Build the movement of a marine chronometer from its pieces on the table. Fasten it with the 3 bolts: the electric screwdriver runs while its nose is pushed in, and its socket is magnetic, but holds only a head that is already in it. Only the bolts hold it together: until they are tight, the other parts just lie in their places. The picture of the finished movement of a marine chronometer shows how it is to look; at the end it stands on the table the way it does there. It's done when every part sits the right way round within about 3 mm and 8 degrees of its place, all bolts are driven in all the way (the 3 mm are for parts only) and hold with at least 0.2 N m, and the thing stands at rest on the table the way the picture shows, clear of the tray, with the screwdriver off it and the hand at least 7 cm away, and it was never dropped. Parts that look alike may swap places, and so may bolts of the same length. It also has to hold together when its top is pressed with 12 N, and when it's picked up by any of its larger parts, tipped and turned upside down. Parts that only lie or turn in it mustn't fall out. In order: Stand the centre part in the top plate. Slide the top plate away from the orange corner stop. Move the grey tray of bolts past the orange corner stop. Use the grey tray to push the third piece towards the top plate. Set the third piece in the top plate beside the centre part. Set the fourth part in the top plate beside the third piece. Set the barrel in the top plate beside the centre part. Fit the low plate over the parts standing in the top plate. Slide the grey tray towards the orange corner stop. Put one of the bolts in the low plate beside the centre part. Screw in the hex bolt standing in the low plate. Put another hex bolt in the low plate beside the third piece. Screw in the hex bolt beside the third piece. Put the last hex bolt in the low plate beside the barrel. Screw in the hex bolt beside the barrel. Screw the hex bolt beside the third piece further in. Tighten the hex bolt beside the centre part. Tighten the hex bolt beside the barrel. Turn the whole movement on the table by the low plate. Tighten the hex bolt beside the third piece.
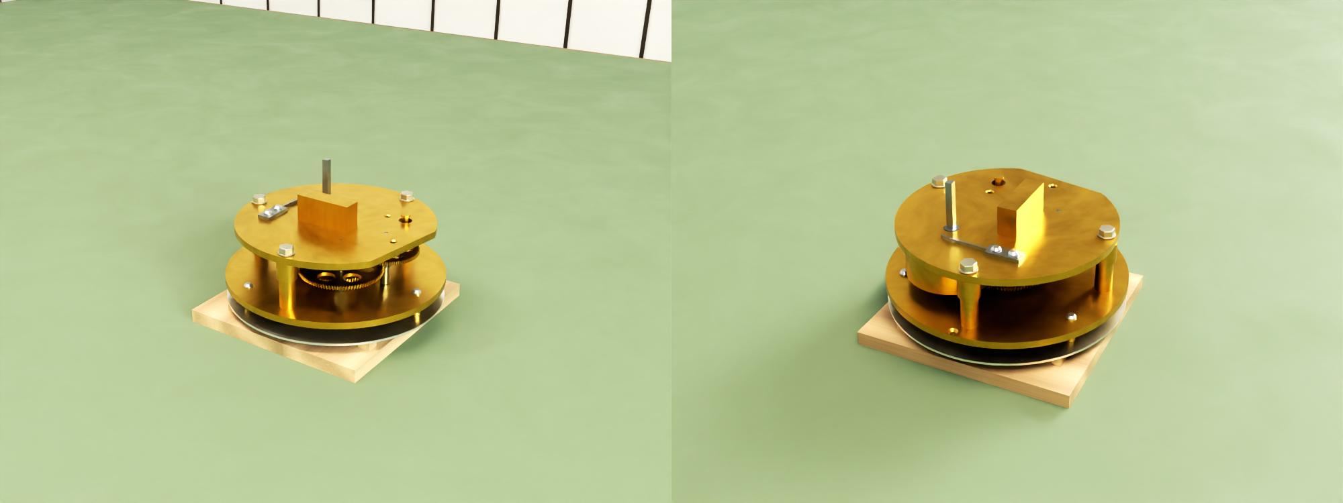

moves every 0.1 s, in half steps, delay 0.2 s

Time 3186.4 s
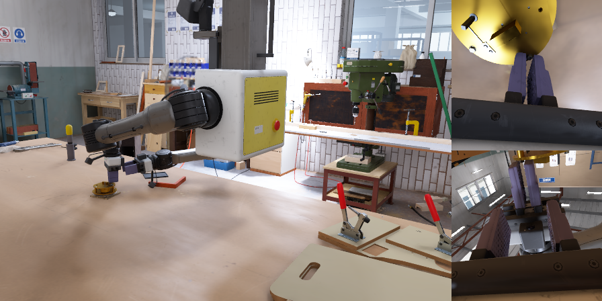C513 R390617666411511456545508411046e511596698 L381629661499600503456497590011e393564580

L501486501
L500486500
L500486500
L499486501
L499486501
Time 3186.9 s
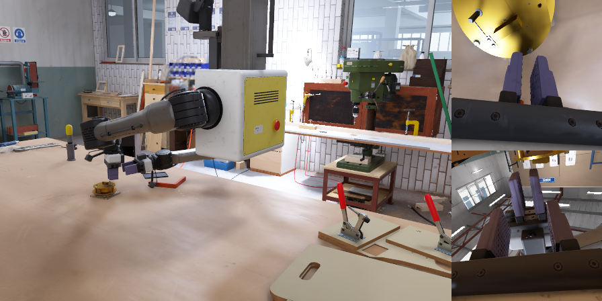C513 R390617666411511456545508411046e511596698 L381626661499600503456497590014e392562580

L500490500
hold
hold
hold
hold
hold
